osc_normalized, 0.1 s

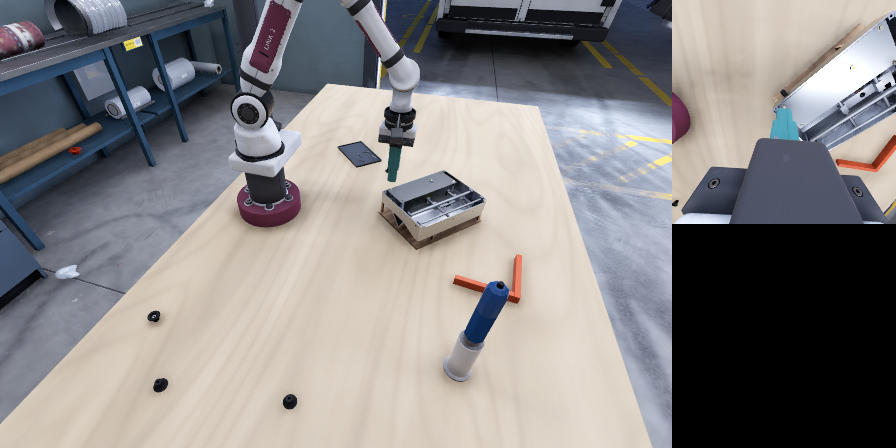R 318 78 117, 0 0 -100, 100 1 0, 0. Camera 400 -648 591, -23 71 -66, 95 30 0

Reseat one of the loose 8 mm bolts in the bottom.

[0.003, 0.001, -0.011, 0.000, 0.000, 0.000, 1.00]
